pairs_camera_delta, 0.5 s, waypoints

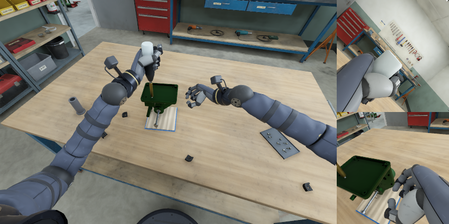R 75 -45 632, -72 47 50, -5 -77 64, 6, tips 17 32 107, 18 63 108, 6 43 74, -10 40 66, -22 39 60. L -9 -200 509, 95 -28 14, 31 83 -47, 0, tips 36 -64 103, 20 -35 74, 6 -33 73, -9 -28 70, -20 -27 69. Base. Head 7 50. Camera 638, 0 -64 -77

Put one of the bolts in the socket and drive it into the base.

R: position x=+0 y=+0 z=+0 thumb thumb_x=+0 thumb_y=+0 thumb_z=+0 index index_x=+0 index_y=+0 index_z=+0 middle middle_x=+0 middle_y=+1 middle_z=+0 ring ring_x=+0 ring_y=+0 ring_z=+0 little little_x=+0 little_y=+0 little_z=-1 | L: position x=-2 y=-2 z=-2 rotation rx=+0.0 ry=+0.1 rz=+0.0 thumb thumb_x=-2 thumb_y=-10 thumb_z=-6 index index_x=+1 index_y=-9 index_z=-22 middle middle_x=+0 middle_y=-11 middle_z=-20 ring ring_x=-1 ring_y=-13 ring_z=-24 little little_x=-1 little_y=-11 little_z=-20 | base forward=+0 left=+0 turn_left=+0.0
